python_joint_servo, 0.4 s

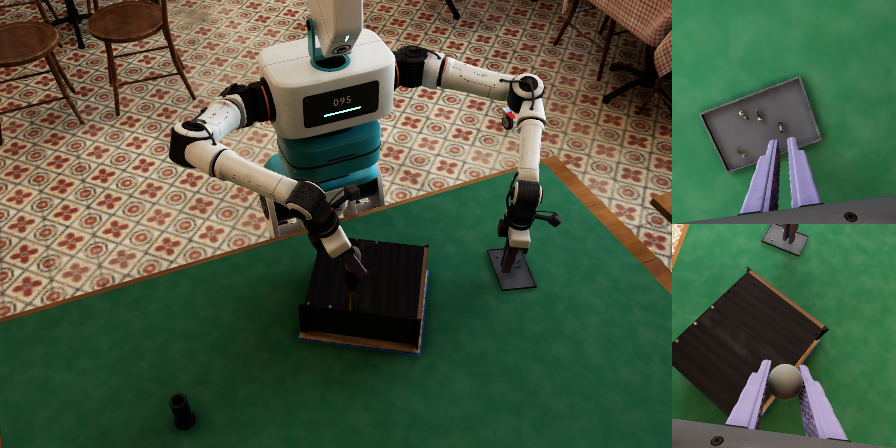R joints 115 34 -112 77 -48 73 124, 540 -123 1039, -1 41 -91, 100 1 0, 33. L joints 86 52 -106 84 -88 71 95, 505 329 804, -1 -3 -100, 89 -45 0, 11. Torso joints 353. Base. Camera 1446 -502 2160, -66 24 -71, 36 93 -2
right.servo_j([2.004, 0.600, -1.963, 1.350, -0.846, 1.270, 2.169])
right.gripper.move(0.033)
left.servo_j([1.506, 0.899, -1.844, 1.459, -1.543, 1.238, 1.663])
left.gripper.move(0.011)
torso.move(0.353)
base.move(0.000, 0.000, 0.000)

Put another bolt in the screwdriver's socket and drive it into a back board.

right.servo_j([1.993, 0.603, -1.969, 1.360, -0.853, 1.253, 2.170])
right.gripper.move(0.001)
left.servo_j([1.472, 0.891, -1.842, 1.439, -1.556, 1.212, 1.639])
torso.move(0.364)
